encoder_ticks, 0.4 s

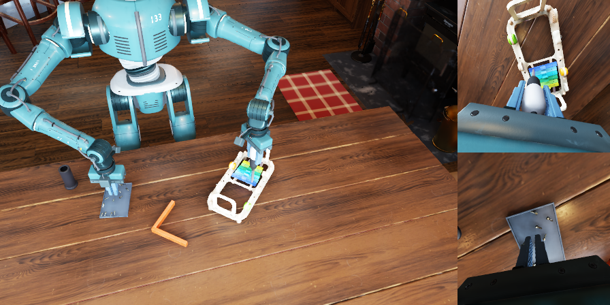R joints 69 41 -101 94 71 -67 -106, 438 -190 31, 0 0 -100, 26 97 0, 7. L joints 77 49 -84 83 82 -85 -39, 523 304 171, 0 1 -100, -95 -30 0, 34. Torso joints 439. Base. Camera 1309 -23 1074, -66 20 -72, 26 96 2
2829,2510,904,3120,2852,1283,839,7,2921,2608,1098,2991,2976,1076,1607,34,439,0,0,2048

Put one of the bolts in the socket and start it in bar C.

2828,2511,904,3120,2852,1284,839,9,2921,2613,1099,2994,2977,1075,1604,0,439,0,0,2048
